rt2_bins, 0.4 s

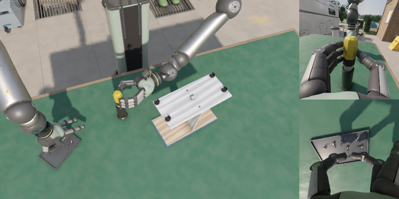R 495 -471 787, -3 4 -100, -52 85 5, 9, tips 0 -14 129, 23 102 129, 0 12 131, -23 102 130. L 442 -193 914, 25 -97 1, -97 -25 0, 30, tips 0 26 145, 23 -21 147, 0 -21 147, -23 -21 148. Base. Camera 863 -233 1634, -46 18 -87, 33 94 2

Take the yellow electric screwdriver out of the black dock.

0 128 128 128 128 128 128 238 128 128 128 128 128 128 128 128 128 128 128 128 128 128 128 128 128 128 231 128 106 120 128 135 125 128 135 124 128 140 125 128 128 128
